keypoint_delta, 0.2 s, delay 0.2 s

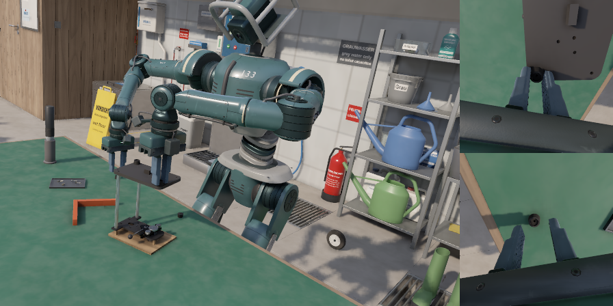R -355 542 1375, 0 100 0, -67 0 -74, 34. L -128 377 916, 0 100 -1, 67 1 74, 17. Base. Camera 1348, 4 30 95, 99 -13 0

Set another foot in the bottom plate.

R500500500500500500500500500 L500501500509500509492500489 B500500500
